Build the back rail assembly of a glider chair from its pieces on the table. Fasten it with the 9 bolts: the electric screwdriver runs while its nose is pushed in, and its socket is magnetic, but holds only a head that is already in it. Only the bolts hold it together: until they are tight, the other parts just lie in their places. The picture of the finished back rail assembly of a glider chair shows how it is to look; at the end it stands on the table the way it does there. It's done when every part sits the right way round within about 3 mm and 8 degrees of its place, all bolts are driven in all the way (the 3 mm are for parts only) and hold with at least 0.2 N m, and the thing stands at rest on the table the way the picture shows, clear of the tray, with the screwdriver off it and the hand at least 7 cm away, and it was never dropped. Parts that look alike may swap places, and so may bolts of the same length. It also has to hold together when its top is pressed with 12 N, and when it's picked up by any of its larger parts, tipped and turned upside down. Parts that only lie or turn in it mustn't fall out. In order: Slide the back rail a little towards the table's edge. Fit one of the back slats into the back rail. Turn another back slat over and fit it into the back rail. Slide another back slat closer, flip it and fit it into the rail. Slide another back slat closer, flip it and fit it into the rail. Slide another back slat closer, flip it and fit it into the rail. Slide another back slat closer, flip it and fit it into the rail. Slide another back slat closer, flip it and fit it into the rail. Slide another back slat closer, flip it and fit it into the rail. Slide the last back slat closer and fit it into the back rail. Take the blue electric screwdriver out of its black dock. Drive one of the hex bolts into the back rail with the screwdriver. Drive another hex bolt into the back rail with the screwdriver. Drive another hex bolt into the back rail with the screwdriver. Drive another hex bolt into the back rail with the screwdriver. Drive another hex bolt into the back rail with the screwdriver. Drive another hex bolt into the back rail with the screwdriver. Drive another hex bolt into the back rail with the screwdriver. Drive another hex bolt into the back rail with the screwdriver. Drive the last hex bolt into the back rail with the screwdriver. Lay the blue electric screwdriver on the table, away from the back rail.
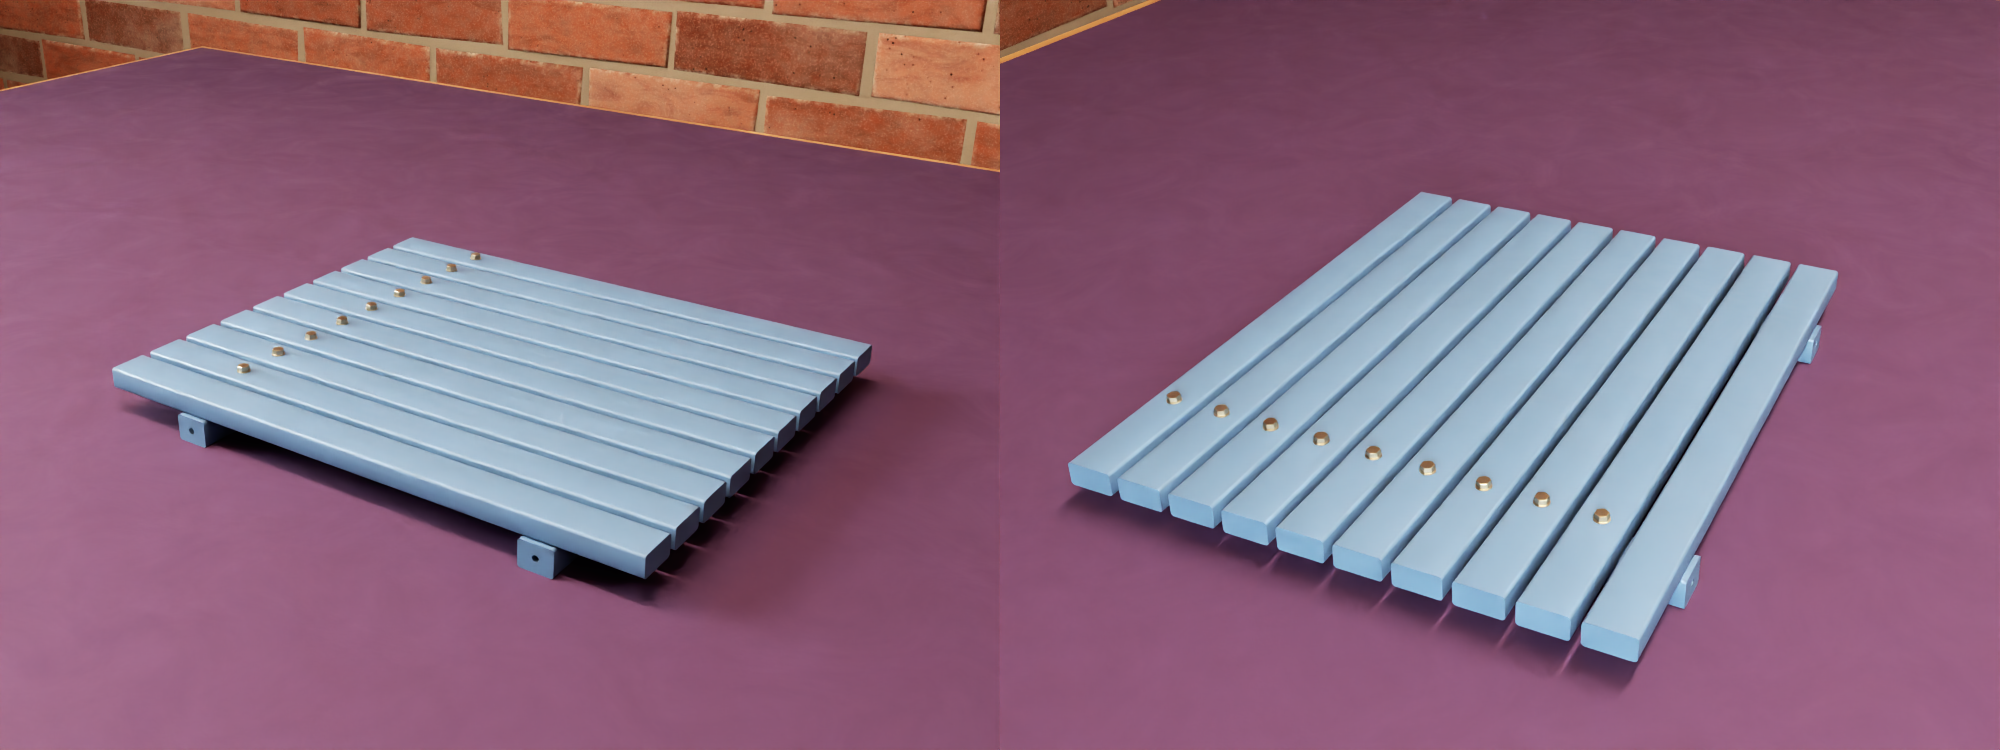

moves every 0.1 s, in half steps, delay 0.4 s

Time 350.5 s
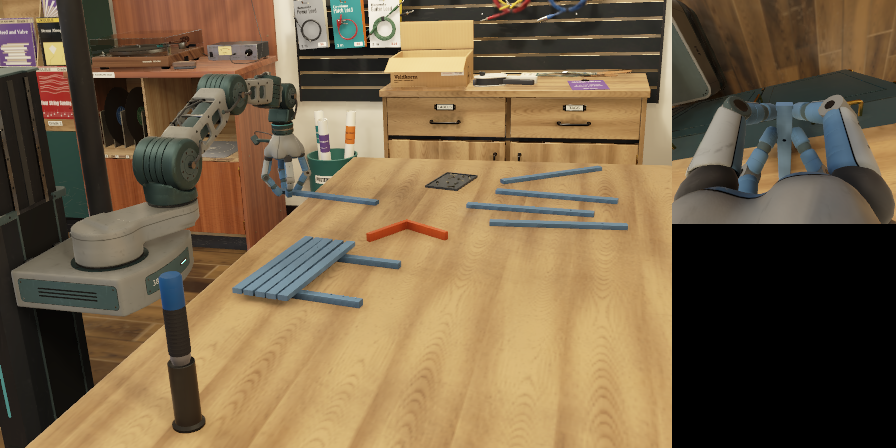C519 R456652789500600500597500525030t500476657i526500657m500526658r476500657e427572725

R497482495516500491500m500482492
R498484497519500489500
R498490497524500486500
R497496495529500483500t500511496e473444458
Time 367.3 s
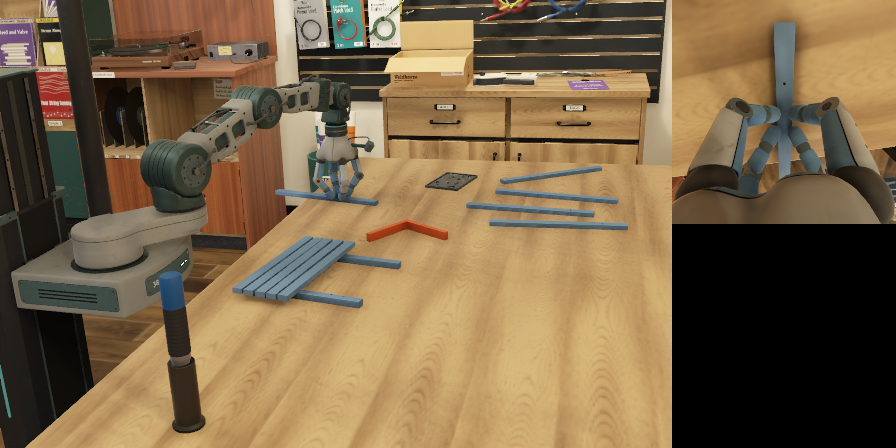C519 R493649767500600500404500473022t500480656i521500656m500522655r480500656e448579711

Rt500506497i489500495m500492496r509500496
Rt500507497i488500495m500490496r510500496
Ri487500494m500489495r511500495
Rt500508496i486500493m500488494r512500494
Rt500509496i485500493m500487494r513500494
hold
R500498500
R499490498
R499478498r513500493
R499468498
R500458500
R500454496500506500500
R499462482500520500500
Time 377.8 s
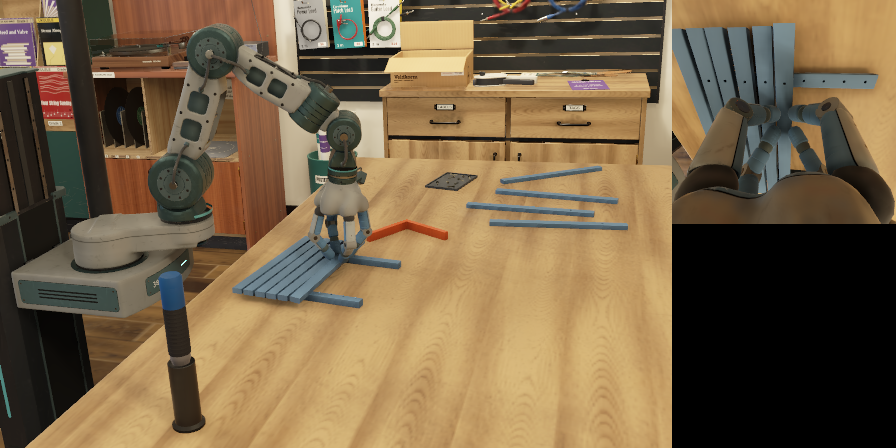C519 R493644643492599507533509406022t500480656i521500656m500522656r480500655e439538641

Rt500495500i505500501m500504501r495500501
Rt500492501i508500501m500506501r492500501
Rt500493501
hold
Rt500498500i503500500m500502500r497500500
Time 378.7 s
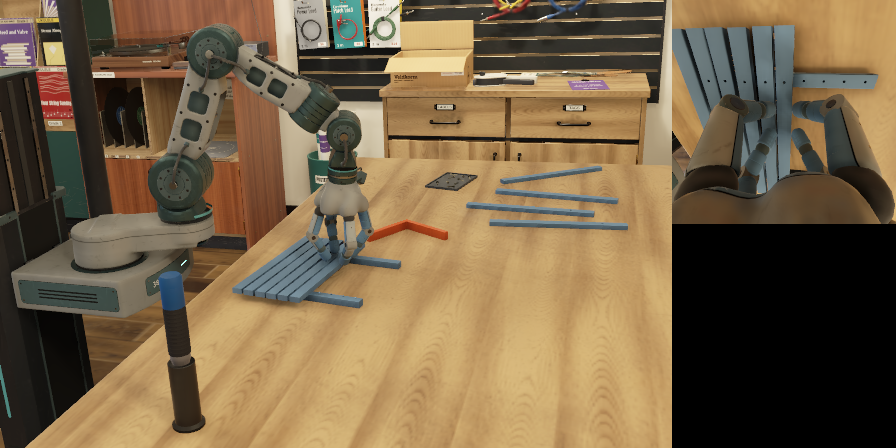C519 R493644643492599507533509406039t500471658i529500657m500529657r471500657e439538641

R500490500t500498500i502500500m500502500r498500500
R499484498t500498500i502500500m500502500r498500500
R497480499499500498500t500498500i502500500m500502500r498500500
R497476499498500497500t500498500i502500500m500502500r498500500
R494468501495500496500t500498500i502500500m500503500r497500500
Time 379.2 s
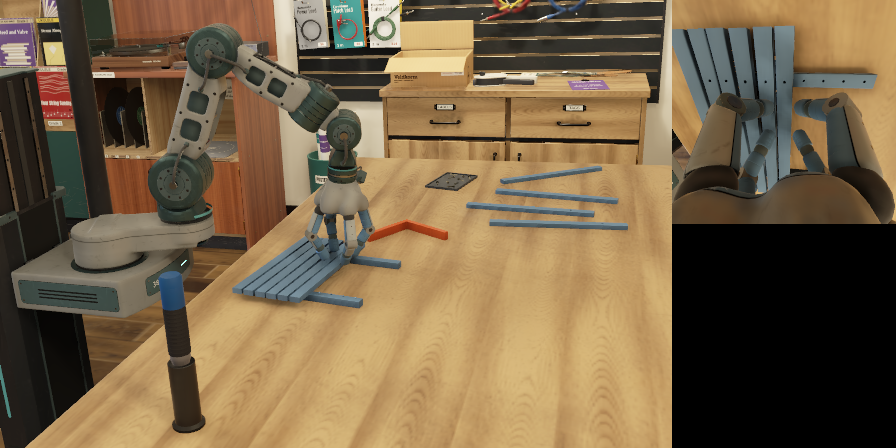C519 R493644643492599507533509406045t500468658i532500657m500532657r468500657e439538641

R493462500494500494500t500498500i502500500
R493458500494500494500t500497500i503500500m500503500r497500500
R493458500494500494500t500498500
R493462500495500496500t500498500i503500500m500502500r498500500
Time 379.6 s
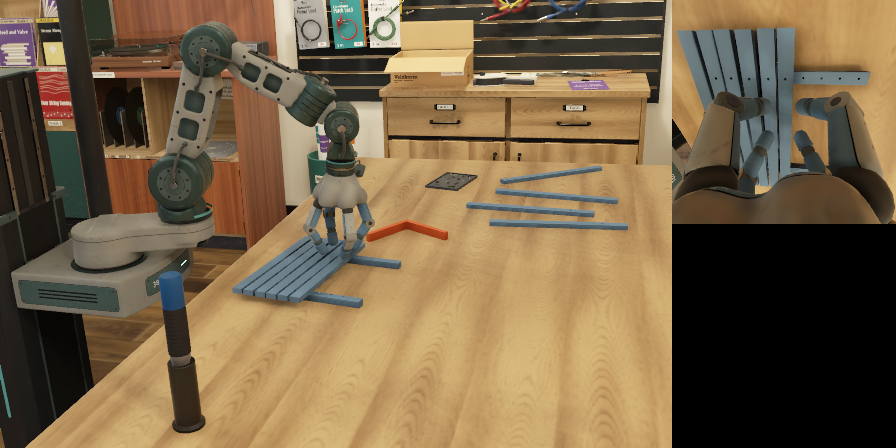C519 R492640643493600506533508406049t500466658i534500657m500534657r466500657e436537642

R493468500495500496500
R497480499
hold
hold
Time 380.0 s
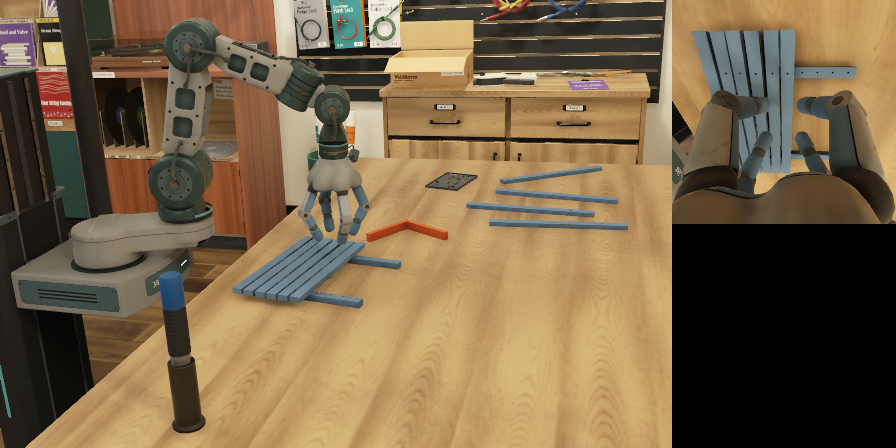C519 R491631643498600502533503406055t500463658i537500658m500537657r463500658e427535644

hold
hold
hold
hold
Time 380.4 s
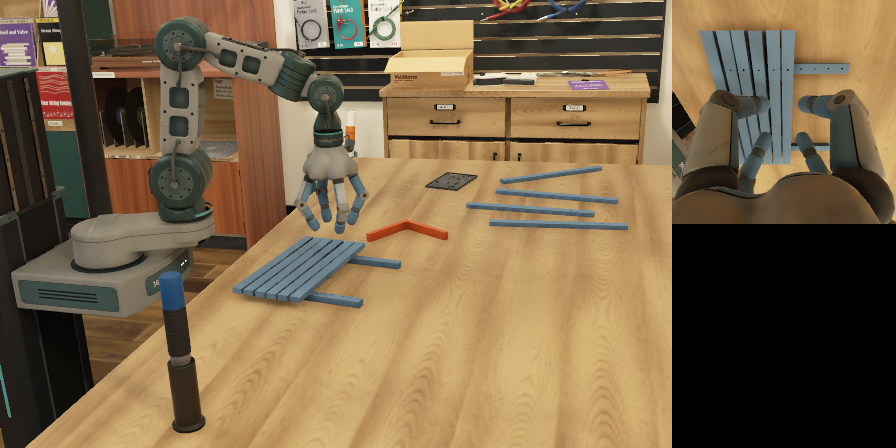C519 R490627643500600500533500406057t500462658i539500658m500538658r462500658e424534645

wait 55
E497500
E483502
E461504
E435507
E408510
E384513
E363515
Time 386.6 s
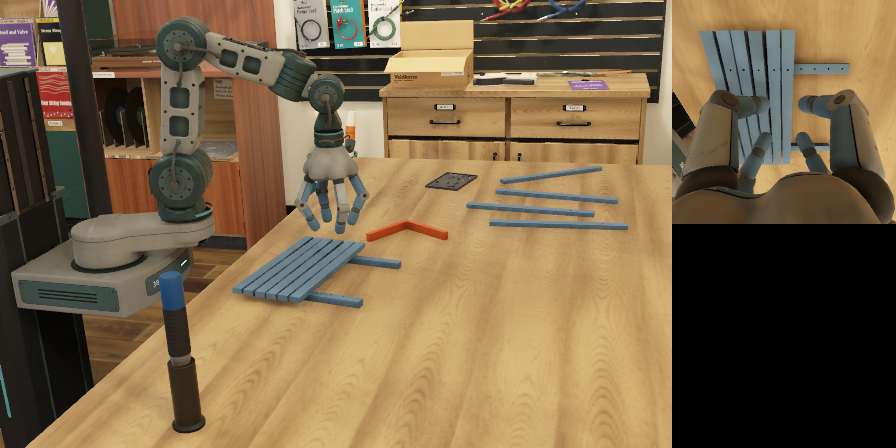C519 R490627643500600500533500406057t500462658i539500658m500538658r462500658e424534645

E346517
E335519
E329519
E329519
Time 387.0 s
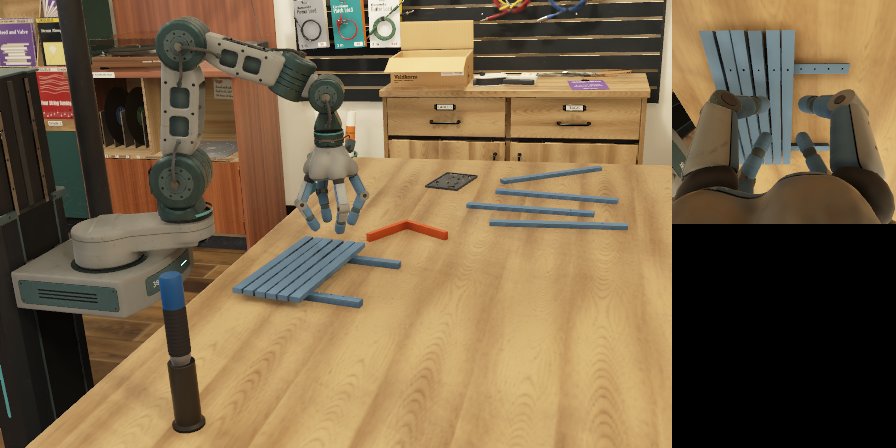C519 R490627643500600500533500406057t500462658i539500658m500538658r462500658e424534645

E335518
E346517
E363516
E383514
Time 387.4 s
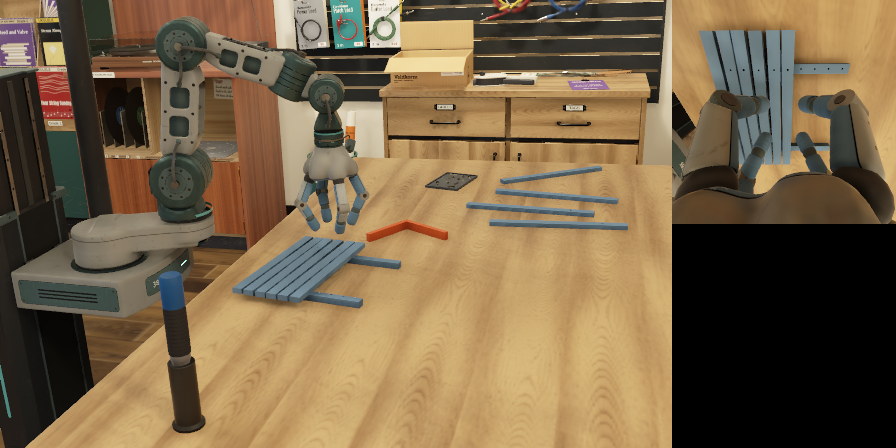C519 R490627643500600500533500406057t500462658i539500658m500538658r462500658e424534645

E408511
E435507
hold
hold
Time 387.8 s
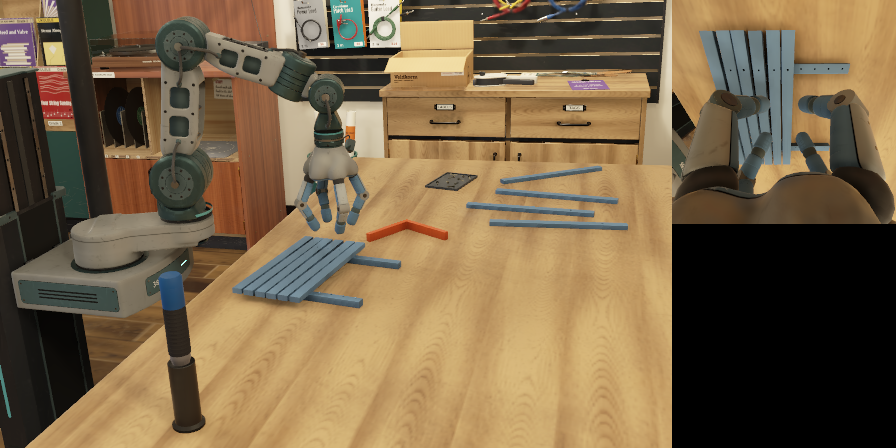C519 R490627643500600500533500406057t500462658i539500658m500538658r462500658e424534645

hold
hold
hold
hold
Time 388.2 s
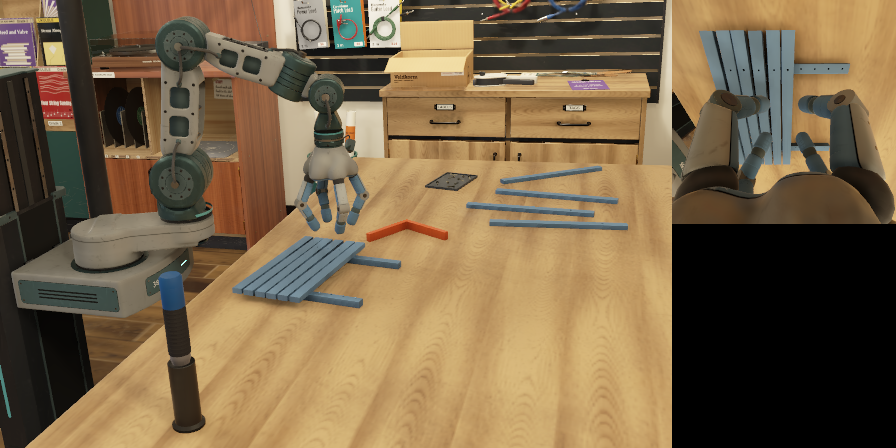C519 R490627643500600500533500406057t500462658i539500658m500538658r462500658e424534645

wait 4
E503500
E512500
E526500
E543500
E560500
E576500
